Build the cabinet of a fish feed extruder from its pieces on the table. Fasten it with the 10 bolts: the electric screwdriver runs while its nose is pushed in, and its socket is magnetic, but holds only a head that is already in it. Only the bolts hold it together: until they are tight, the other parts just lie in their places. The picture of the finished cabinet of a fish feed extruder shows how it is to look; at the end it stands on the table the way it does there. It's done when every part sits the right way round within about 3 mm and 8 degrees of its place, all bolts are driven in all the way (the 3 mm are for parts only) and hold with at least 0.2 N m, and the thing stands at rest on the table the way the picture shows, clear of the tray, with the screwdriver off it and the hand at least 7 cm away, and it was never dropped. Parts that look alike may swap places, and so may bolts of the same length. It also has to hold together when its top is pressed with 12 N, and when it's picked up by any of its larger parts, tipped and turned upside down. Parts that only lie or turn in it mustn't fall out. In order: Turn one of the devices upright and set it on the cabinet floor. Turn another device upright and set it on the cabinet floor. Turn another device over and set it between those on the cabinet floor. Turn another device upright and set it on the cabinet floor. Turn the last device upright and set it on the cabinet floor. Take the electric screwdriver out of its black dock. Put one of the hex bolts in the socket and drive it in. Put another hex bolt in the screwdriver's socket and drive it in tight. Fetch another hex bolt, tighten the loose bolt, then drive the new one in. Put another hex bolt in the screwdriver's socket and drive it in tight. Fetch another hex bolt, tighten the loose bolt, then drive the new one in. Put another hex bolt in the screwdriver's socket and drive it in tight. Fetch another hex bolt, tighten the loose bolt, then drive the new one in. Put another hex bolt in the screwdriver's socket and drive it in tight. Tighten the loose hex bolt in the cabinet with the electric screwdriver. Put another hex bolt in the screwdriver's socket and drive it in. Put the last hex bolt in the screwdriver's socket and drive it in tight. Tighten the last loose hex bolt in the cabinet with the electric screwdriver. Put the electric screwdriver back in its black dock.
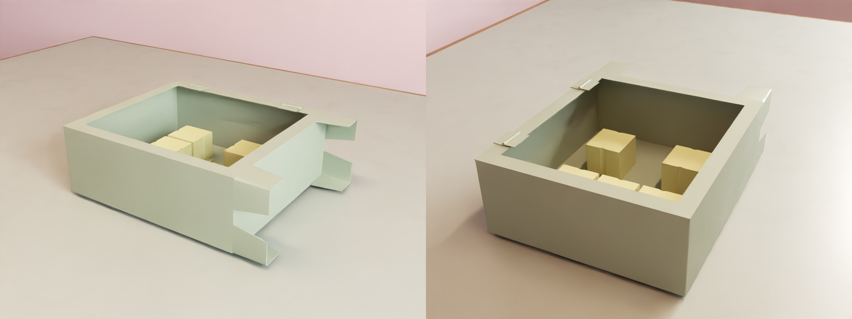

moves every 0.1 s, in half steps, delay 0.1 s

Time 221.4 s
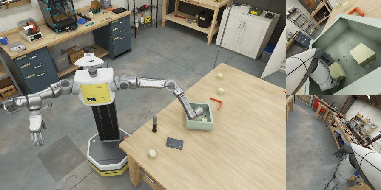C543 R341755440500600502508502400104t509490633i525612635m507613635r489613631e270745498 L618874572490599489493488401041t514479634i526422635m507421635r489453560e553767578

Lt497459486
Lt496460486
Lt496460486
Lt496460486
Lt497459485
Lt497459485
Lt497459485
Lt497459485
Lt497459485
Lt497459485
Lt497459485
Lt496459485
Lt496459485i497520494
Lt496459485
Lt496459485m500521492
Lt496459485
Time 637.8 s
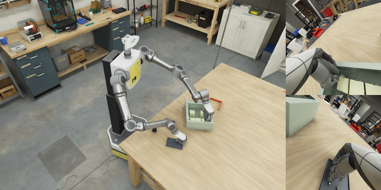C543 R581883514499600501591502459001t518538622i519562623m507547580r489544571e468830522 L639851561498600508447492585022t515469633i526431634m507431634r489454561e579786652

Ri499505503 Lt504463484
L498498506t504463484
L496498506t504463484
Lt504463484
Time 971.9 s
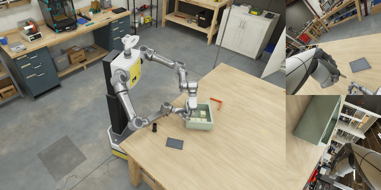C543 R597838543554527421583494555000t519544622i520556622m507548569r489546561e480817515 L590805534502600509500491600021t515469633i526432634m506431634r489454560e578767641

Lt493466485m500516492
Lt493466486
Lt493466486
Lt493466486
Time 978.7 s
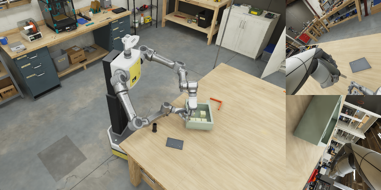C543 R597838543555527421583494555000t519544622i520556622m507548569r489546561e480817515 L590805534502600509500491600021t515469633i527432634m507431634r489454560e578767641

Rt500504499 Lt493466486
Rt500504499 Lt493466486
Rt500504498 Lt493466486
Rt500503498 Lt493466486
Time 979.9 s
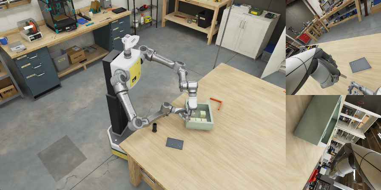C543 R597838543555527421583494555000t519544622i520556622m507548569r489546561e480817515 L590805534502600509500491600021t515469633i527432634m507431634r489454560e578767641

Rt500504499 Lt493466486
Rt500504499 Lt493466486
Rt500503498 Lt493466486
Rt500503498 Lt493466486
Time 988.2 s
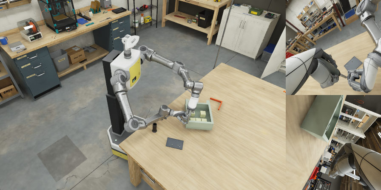C543 R592838534554527421583494555000t519546622i520555623m507548569r489546561e473814509 L590805535505600507539491591021t515469633i527432634m507431634r489454560e575765636

Rt500505498 Lt493466486i498513496
Lt493466486
R500498506t500505498 Lt493466486
R503498514t500505498 Lt493466485i497512496
R509498522t500505498 Lt493466485
R513498533t500505498 Lt493466486
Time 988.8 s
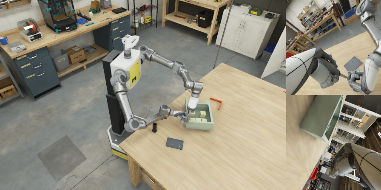C543 R593838535555527421583494555000t519546622i520555623m507548569r489546561e474814510 L590805535505600507539491591021t516469633i527432634m507430634r489454560e575765636

R516500541t500505498 Lt493466486
R514500541t500505498 Lt493466486
R511498530t500505498 Lt493466486
R503498516t500505498 Lt493466485
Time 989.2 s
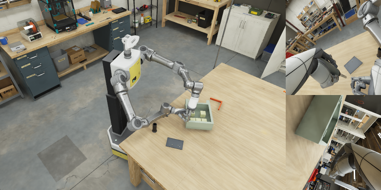C543 R596838542554527421583494555000t519546622i520555623m507548569r489546561e478817514 L590805535505600507539491591021t516469633i527432634m507430634r489454560e575765636

R500498508t500505498 Lt493466485
Rt500505498 Lt493466486
Rt500505498 Lt493466486
Rt500505498 Lt493466486
Rt500505498 Lt493466485
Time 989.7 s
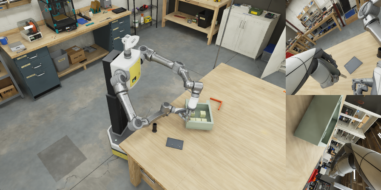C543 R597838543554527421583494555000t519546622i520555623m507548569r489546561e480818516 L590805535505600507539491591021t516469633i527432634m507430634r489454560e575765636

Rt500505498 Lt493466485
Rt500505498 Lt493466486
Rt500505498 Lt493466486
Rt500505498 Lt493466485
Rt500505498 Lt493466485
Rt500505498 Lt493466485
Rt500505498 Lt493466486i497513496
Rt500505498 Lt493466486
Rt500505498 Lt493466485
Rt500505498 Lt493466485
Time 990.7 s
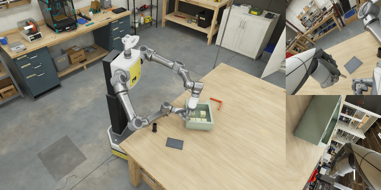C543 R597838543554527421583494555000t519546622i520555623m507548569r489546561e480818516 L590805535505600507539491591021t516469633i527432634m507430634r489454560e575765636

Rt500505498 Lt493466485
Rt500505498 Lt493466485
Rt500505498 Lt493466485
Rt500505498 Lt493466485
Rt500505498 Lt493466485
Rt500505498 Lt493466485i497513495
Rt500505498 Lt493466485
Rt500505498 Lt493466485
Rt500505498 Lt493466486
Rt500505498 Lt493466486
Rt500505498 Lt493466486
Rt500505498 Lt493466485
Rt500505498 Lt493466485
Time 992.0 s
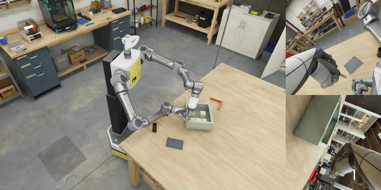C543 R597838543555527421583494555000t519546622i520555623m507548569r489546561e480818516 L590805535505600507539491591021t516469633i527432634m507430634r489454560e575765636

Rt500505498 Lt493466486
Rt500505498 Lt493466486
Rt500505498 Lt493466485
Rt500505498 Lt493466485
Rt500505498 Lt493466485
Rt500505498 Lt493466486
Rt500505498 Lt493466486
Rt500505498 Lt493466485
Rt500505498 Lt493466485
Rt500505498 Lt493466485
Rt500505498 Lt493466485
Rt500505498 Lt493466485
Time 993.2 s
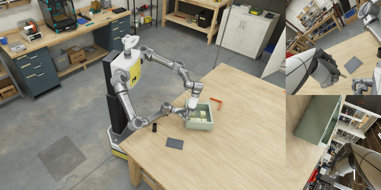C543 R597838543554527421583494555000t519546622i520555623m507548569r489546561e480818516 L590805535505600507539491591021t516469633i527432634m507430634r489454560e575765636

Rt500505498 Lt493466485
Rt500505498 Lt493466485
Rt500505498 Lt493466485
Rt500505498 Lt493466485
Rt500505498 Lt493466485
Rt500505498 Lt493466485
Rt500505498 Lt493466485
Rt500505498 Lt493466485
Rt500505498 Lt493466485
Rt500505498 Lt493466485
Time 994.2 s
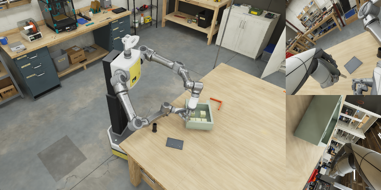C543 R597838543555527421583494555000t519546622i520555623m507548569r489546561e480818516 L590805535505600507539491591021t516469633i527432634m507430634r489454560e575765636

Rt500505498 Lt493466485
Rt500505498 Lt493466485
Rt500505498 Lt493466485
Rt500505498 Lt493466485
Rt500505498 Lt493466485
Rt500505498 Lt493466485
Rt500505498 Lt493466485
Rt500505498 Lt493466485
Rt500505498 Lt493466485
Rt500505498 Lt493466485
Rt500505498 Lt493466485
Rt500505498 Lt493466485
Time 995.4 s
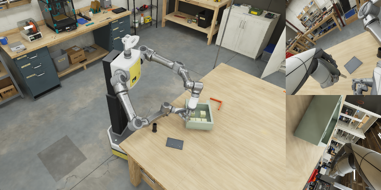C543 R597838543555527421583494555000t519546622i520555623m507548569r489546561e480818516 L590805535505600507539491591021t516469633i527432634m507430634r489454560e575765636

Rt500505498 Lt493466485
Rt500505498 Lt493466486
Rt500505498 Lt493466486
Rt500505498 Lt493466485
Rt500505498 Lt493466485i496513495
Rt500505498 Lt493466485
Rt500505498 Lt493466486i497514495
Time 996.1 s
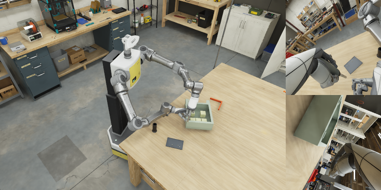C543 R597838543555527421583494555000t519546622i520555623m507548569r489546561e480818516 L590805535505600507539491591021t516469633i527432634m507430634r489454560e575765636

Rt500505498 Lt493466486
Rt500505498 Lt493466486
Rt500505498 Lt493466486
Rt500505498 Lt493466485
Rt500505498 Lt493466485
Rt500505498 Lt493466486
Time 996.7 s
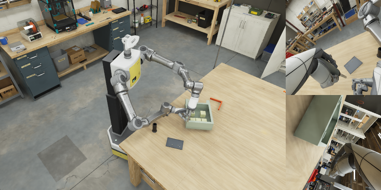C543 R597838543555527421583494555000t519546622i520555623m507548569r489546561e480818516 L590805535505600507539491591021t516469633i527432634m507430634r489454560e575765636

Rt500505498 Lt493466486
Rt500505498 Lt493466486
Rt500505498 Lt493466486
Rt500505498 Lt493466486
Rt500505498 Lt493466486
Rt500505498 Lt493466486
Rt500505498 Lt493466486
Rt500505498 Lt493466486
Rt500505498 Lt493466486
Rt500505498 Lt493466486
Rt500505498 Lt493466486
Rt500505498 Lt493466486
Rt500505498 Lt493466486
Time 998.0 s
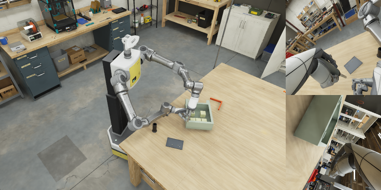C543 R597838543555527421583494555000t519546622i520555623m507548569r489546561e480818516 L590805535505600507539491591021t516469633i527432634m507430634r489454560e575765636

Rt500505498 Lt493466486
Rt500505498 Lt493466486
Rt500505498 Lt493466486
Rt500505498 Lt493466486
Rt500505498 Lt493466486
Rt500505498 Lt493466486
Rt500505498 Lt493466486
Rt500505498 Lt493466486
Rt500505498 Lt493466486
Rt500505498 Lt493466486
Rt500505498 Lt493466486
Rt500505498 Lt493466486
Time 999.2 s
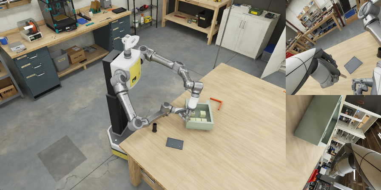C543 R597838543555527421583494555000t519546622i520555623m507548569r489546561e480818516 L590805535505600507539491591021t516469633i527432634m507430634r489454560e575765636

Rt500505498 Lt493466486
Rt500505498 Lt493466486
Rt500505498 Lt493466486
Rt500505498 Lt493466486
Rt500505498 Lt493466486
Rt500505498 Lt493466486
Rt500505498 Lt493466486
Rt500505498 Lt493466486
Rt500505498 Lt493466486
Rt500505498 Lt493466486
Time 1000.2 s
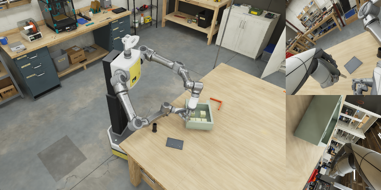C543 R597838543555527421583494555000t519546622i520555623m507548569r489546561e480818516 L590805535505600507539491591021t516469633i527432634m507430634r489454560e575765636

Rt500505498 Lt493466486
Rt500505498 Lt493466486
Rt500505498 Lt493466486
Rt500505498 Lt493466486i496514495
Rt500505498 Lt493466486
Rt500505498 Lt493466486
Rt500505498 Lt493466486
Rt500505498 Lt493466486
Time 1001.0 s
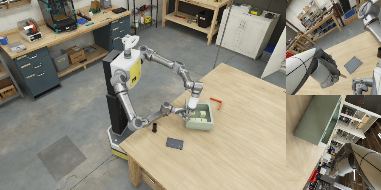C543 R597838543555527421583494555000t519546622i520555623m507548569r489546561e480818516 L590805535505600507539491591021t516469633i526432634m507431634r489454560e575765636

Rt500505498 Lt493466486
Rt500505498 Lt493466486
Rt500505498 L502492506t493466486
Rt500505498 L508486510t493466486
Rt500505498 L521480519500496500500t493466486
Rt500505498 L535478529t493466486
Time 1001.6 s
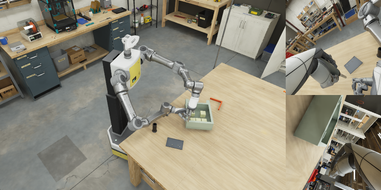C543 R597838543555527421583494555000t519546622i520555623m507548569r489546561e480818516 L591804536505600507539491591021t516469633i526432634m507431634r489454560e576764637

R500498500502502500500t500505498 L550480542500494502500t493466486
R498500494508506500500t500505498 L562488553498492502500t493466486
R499504484516512499500t500504499i500496499r500500501e502504504 L572502561500490502500t493466486
R499508476526520499500t500504498i500496498 L571518567500490500500t493466486
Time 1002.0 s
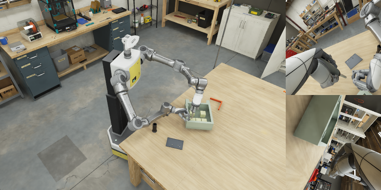C543 R597838542553529420584493553000t519546622i520555623m507548569r489546561e480818516 L601801543504600507535492593021t516469633i526432634m507431634r489454560e579763642

R497512466534526499500t500504498i500496498m500500501 L571526569500490500500t493466486
R494516458542532498500m500500502r500500501 L571528571500490500500t493466486
R492518456546538496500t500503499i500498499r500499502 L569528573500490500500t493466486
R488518455546540496500t500502499i500499500m500500502r500498505 L565530573500490500500t493466486e512510539
